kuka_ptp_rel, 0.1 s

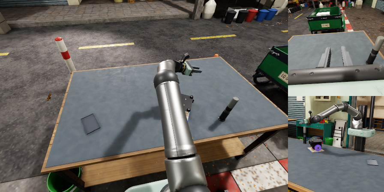R joints 1 67 -27 56 -60 60 -68, 710 -374 301, 0 -96 -27, -100 -1 2, 26. Torso joints 587. Base. Camera 12 135 841, 69 -13 -71, -18 -98 0

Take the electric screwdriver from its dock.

PTP_REL {A1 1.63, A2 -1.35, A3 1.40, A4 -0.26, A5 2.23, A6 1.26, A7 -2.55}
